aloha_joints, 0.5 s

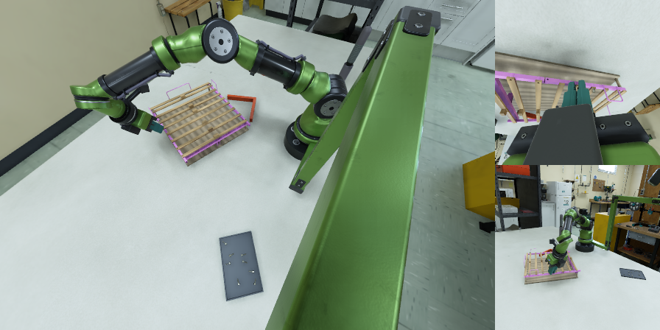R joints -23 62 32 51 -82 107 -78, 482 256 75, 7 -40 -91, 99 10 3, 6. Camera 12 444 528, 23 -41 -88, -87 -49 0
[-0.400, 1.082, 0.561, 0.898, -1.431, 1.876, -1.369, 0.07]

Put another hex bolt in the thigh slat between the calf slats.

[-0.380, 1.077, 0.567, 0.934, -1.425, 1.842, -1.352, 0.03]
